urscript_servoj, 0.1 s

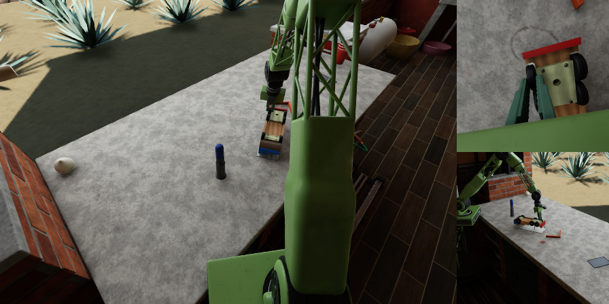R joints 10 40 108 -7 22 20, 849 -150 96, 15 -7 -99, -42 -91 0, 14. Torso joints 580. Base. Head -8 48. Camera 18 184 740, 66 -9 -74, -14 -99 0
servoj([0.1758, 0.6969, 1.8854, -0.1173, 0.3904, 0.3569])
rq_move(220)
set_torso([0.580])
set_base([0.000, 0.000, 0.0000])
set_head([-0.1381, 0.8382])

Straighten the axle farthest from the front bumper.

rq_move(255)
set_head([-0.1363, 0.8384])
